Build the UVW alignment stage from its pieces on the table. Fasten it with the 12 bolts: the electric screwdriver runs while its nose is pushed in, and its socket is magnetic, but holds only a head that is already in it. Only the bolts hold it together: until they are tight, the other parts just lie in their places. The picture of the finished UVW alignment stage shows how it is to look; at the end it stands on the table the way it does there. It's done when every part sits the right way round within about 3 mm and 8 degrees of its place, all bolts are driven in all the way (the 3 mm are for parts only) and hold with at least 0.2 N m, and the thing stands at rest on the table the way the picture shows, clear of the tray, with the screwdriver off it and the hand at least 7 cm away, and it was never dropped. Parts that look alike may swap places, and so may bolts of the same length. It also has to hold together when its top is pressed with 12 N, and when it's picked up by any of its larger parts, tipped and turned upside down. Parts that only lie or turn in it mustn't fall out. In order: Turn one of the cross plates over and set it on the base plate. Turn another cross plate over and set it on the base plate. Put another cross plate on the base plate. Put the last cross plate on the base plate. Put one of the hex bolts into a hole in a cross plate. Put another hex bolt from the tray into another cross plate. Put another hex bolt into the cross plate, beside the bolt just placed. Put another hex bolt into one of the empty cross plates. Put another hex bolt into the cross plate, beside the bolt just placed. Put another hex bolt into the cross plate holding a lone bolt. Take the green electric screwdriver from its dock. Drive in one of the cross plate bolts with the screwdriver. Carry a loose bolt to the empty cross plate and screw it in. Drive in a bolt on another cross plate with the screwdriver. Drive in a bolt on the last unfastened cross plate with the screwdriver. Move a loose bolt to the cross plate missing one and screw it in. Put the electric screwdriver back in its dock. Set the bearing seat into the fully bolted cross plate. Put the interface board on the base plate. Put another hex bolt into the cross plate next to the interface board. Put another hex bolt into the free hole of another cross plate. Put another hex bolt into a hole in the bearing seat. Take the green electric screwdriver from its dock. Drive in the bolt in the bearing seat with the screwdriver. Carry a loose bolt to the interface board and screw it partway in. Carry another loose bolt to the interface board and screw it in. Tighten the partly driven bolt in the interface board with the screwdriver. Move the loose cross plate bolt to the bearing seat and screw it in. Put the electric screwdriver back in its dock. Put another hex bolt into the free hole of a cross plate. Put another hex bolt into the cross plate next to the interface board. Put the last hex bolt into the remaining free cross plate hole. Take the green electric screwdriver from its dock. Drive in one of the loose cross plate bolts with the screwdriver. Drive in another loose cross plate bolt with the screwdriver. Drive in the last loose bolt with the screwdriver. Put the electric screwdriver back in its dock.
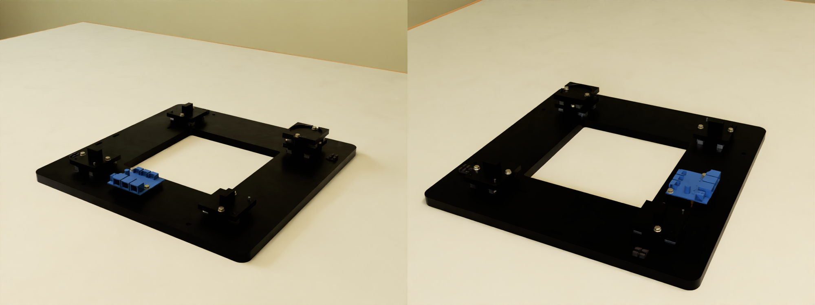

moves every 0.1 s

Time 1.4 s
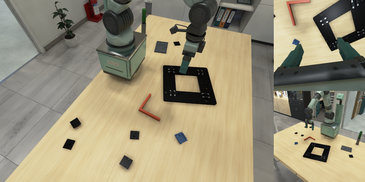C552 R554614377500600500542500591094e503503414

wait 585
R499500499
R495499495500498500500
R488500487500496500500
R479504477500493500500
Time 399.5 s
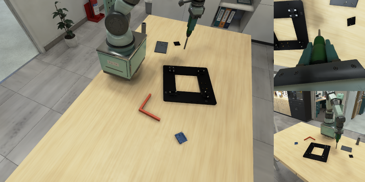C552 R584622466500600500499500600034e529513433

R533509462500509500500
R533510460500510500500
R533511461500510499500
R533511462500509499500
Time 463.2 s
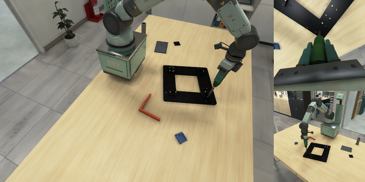C552 R603638377499600501577500563034e540533397

R500506501
R500506501
hold
hold
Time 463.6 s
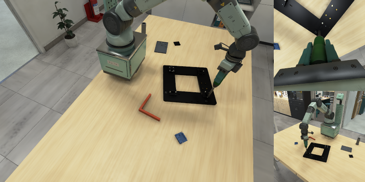C552 R603639377499600500577500563034e540534397

hold
R500505501
hold
hold
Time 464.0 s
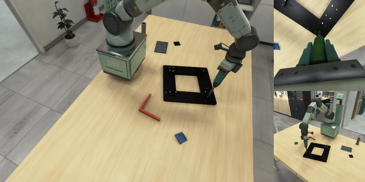C552 R603639377499600500577501563034e540534397

hold
R499505501
hold
hold
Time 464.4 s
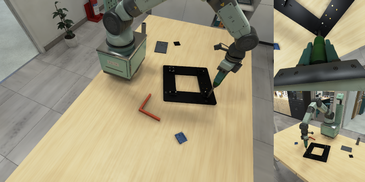C552 R603639377499600500577500563034e540534397

hold
hold
hold
R499505501
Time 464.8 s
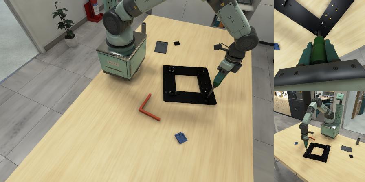C552 R603639377499600500577500563034e540534397

hold
hold
hold
hold
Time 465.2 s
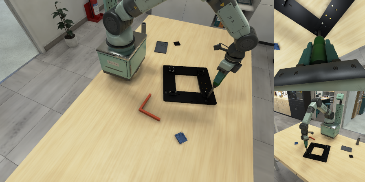C552 R603640377500600500577500563034e540534397

R499505501
hold
hold
hold
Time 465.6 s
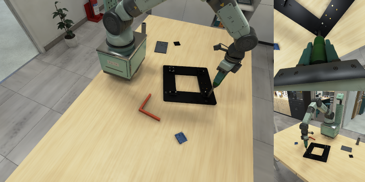C552 R603640377500600500577500563034e540534397

R500505501
hold
hold
hold
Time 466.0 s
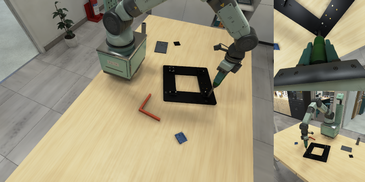C552 R603640377499600500577500563034e540534397

hold
R500505501
hold
hold
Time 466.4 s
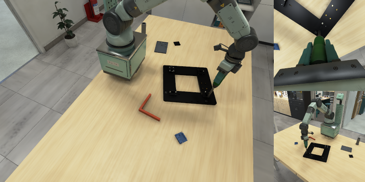C552 R603640377499600500577500563034e541534397

hold
hold
hold
hold
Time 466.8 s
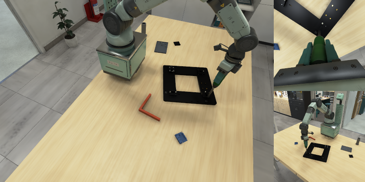C552 R603640377499600500577500563034e541534397

hold
hold
hold
hold
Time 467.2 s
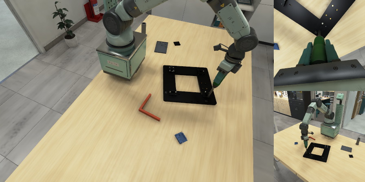C552 R603640377499600500577500564034e541534397

hold
hold
hold
hold
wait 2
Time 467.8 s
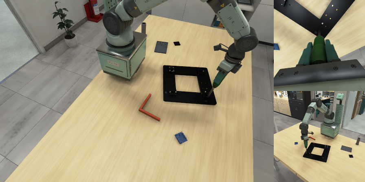C552 R603640377499600500577500563034e541534397

hold
hold
hold
hold
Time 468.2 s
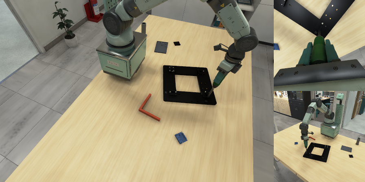C552 R603640377499600500577500563034e541534397

hold
hold
hold
hold
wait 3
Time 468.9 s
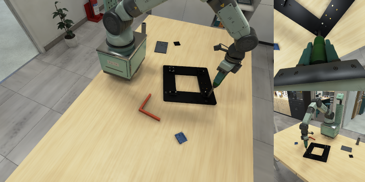C552 R603640377499600500577500563034e541534397

hold
hold
hold
hold
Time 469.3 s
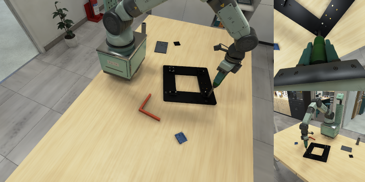C552 R603640377499600500577500563034e541534397

hold
hold
hold
hold
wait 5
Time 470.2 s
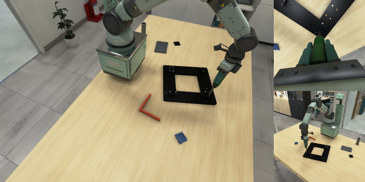C552 R603640377499600500577500563034e541534397

hold
hold
hold
hold
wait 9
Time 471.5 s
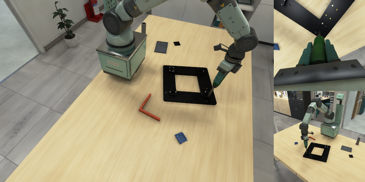C552 R603640377499600500577500563034e541534397

hold
hold
hold
hold
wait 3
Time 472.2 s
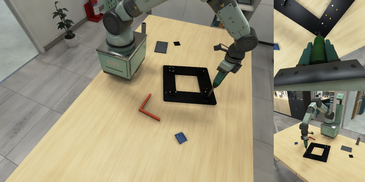C552 R603640377499600500577500563034e541534397

hold
hold
hold
hold
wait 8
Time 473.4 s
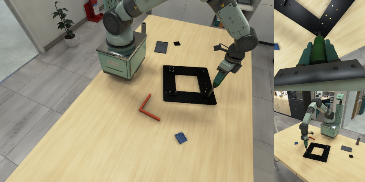C552 R603640377499600500577500563034e541534397

hold
hold
hold
hold
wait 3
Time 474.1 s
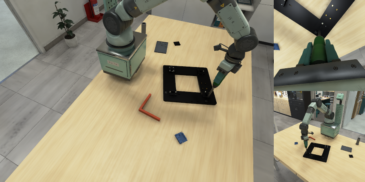C552 R603640377499600500577500563034e541534397

hold
hold
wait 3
R500500501
R499494501e496497497
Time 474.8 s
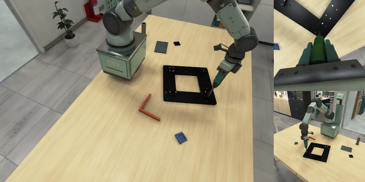C552 R603640377499600500577500563034e540534397

R499488506501504499500
R500482512501510500500
R500484517501513501500
R500492518501514500500
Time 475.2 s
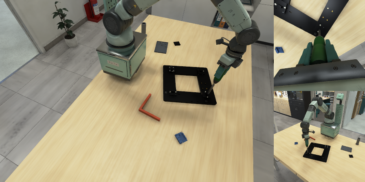C552 R603634381499600501584500554034e539530400

R499498513500511500500
R499503507500506500500
R499504502
R500502501
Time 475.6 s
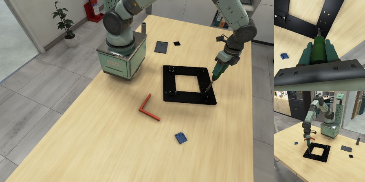C552 R603635385500600501590500544034e539529403

hold
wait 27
R500499501500499500500
R499501502500495500500
R498502503500494500500
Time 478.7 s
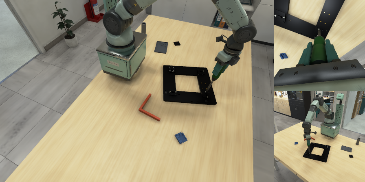C552 R603636385500600501588500547034e539529403

R498504501500499500500
R500504500500503500500
R500504500
R500502500
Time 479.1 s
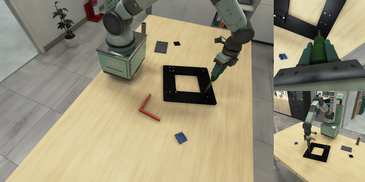C552 R603637386499600501588500547034e540530403

R500501499500499500500
R500501499499498500500
R501501500499497500500
R501501501499496499500
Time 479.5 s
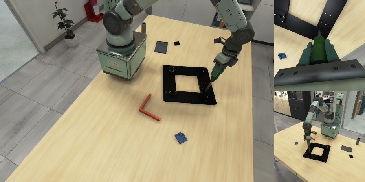C552 R602638386499600501587500549034e540530403

R500499501500495499500
R500499501500495499500
R499500500500495500500
R499500500500494500500
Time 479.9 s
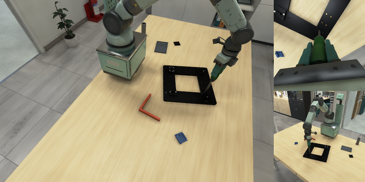C552 R602638386499600501583500555034e540530402

R500500499500490499500
R500500499500484500500
R500500499500476500500
R500500499500475500500
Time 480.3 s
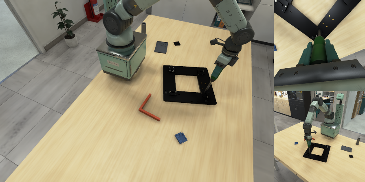C552 R602638386499600501568500574034e539531400

R500500499500486500500
hold
hold
hold
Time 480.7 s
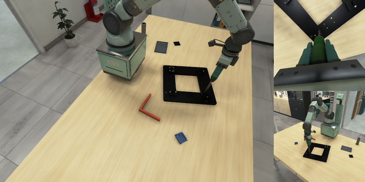C552 R602638386499600501558500581034e539531399

hold
hold
hold
hold
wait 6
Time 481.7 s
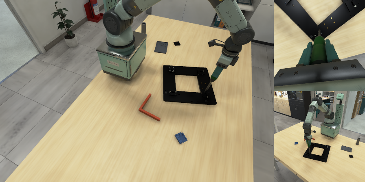C552 R602638386499600501558499581034e539531399

hold
hold
hold
hold
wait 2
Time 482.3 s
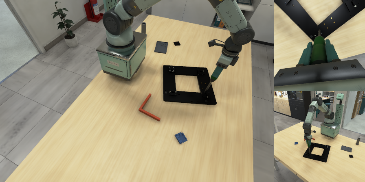C552 R602638386499600501558499581034e539531399

hold
hold
hold
hold
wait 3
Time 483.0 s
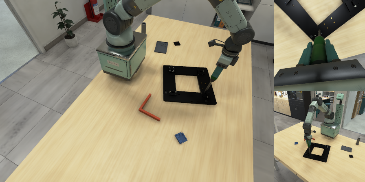C552 R602638386499600501558499581034e539531399

hold
hold
hold
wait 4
R500497500
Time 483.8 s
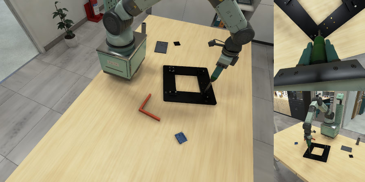C552 R602638386499600501558499581034e539531399

R500490500
R496483504499499500500
R486480516499496500500
R476481529500494500500
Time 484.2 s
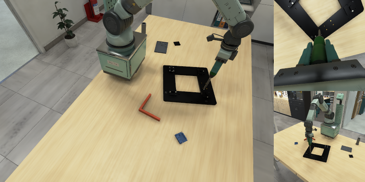C552 R599632390499600500555500583034e535526401

R471486536500493500500
R468490538500493500500e478477515
R468493540501493501500
R469495538501493501500
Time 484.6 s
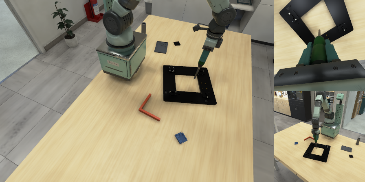C552 R586628407499600501546500589034e526516409

R468497540500493500500
R467498540500493500500
R467499539500492501500
R468500538500492501500
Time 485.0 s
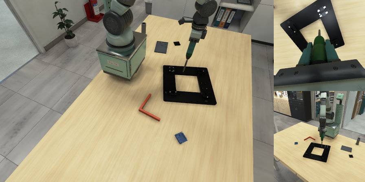C552 R572628424499600500536500593034e519509417

R467502539500492500500
R469504537501493500500
R473507532501494501500
R480510524500496501500
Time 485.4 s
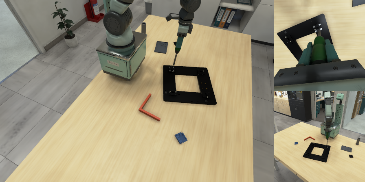C552 R560630439499600500527500596034e514506424

R489512513
R497510504500499500500
R500505500
hold
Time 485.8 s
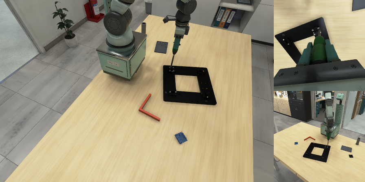C552 R558634441499600500526500597034e517507426

R500499500
hold
hold
hold
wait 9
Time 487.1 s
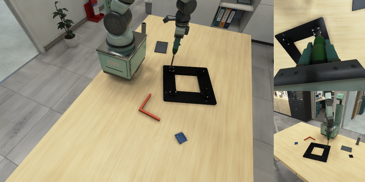C552 R558634441499600500526500597034e517507426

hold
hold
hold
hold
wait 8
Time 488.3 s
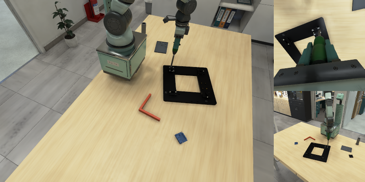C552 R558634441499600500526500597034e517507426

hold
hold
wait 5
R500500500
R501502500
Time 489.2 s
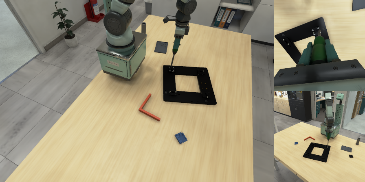C552 R558634441499600500526500597034e517507426

R501503499
R500503499
R500502500
R500502500
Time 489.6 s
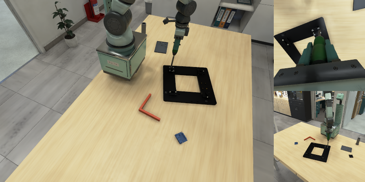C552 R559636440499600500526500597034e518508426

R500503499
hold
R501501500
hold
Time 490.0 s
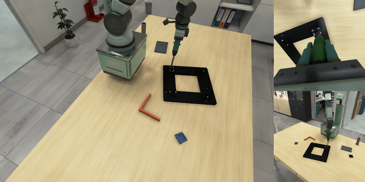C552 R559637440498600500526500597034e520508426

hold
hold
hold
hold
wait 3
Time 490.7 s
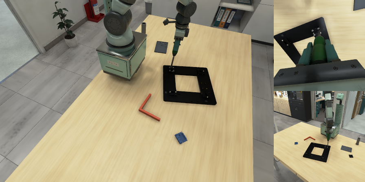C552 R559637440498600500526500597034e520508426

hold
hold
hold
hold
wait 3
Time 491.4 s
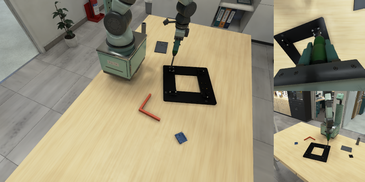C552 R559637440498600500526500597034e520508426

hold
hold
hold
hold
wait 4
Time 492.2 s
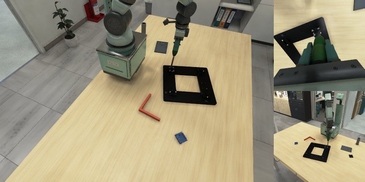C552 R559637440498600500526500597034e520508426

hold
hold
hold
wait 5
R500499500500500499500
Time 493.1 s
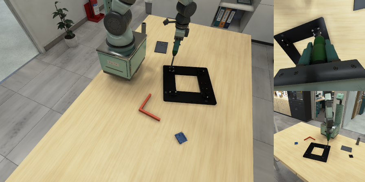C552 R559637440498600500526500597034e520508426

hold
hold
hold
R501501500
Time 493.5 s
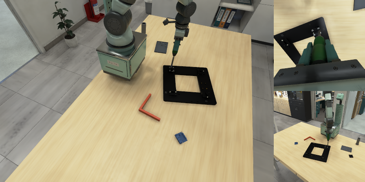C552 R559637440499600500526500597034e520508426

R501502501
R500502501
R500503500
R500504500
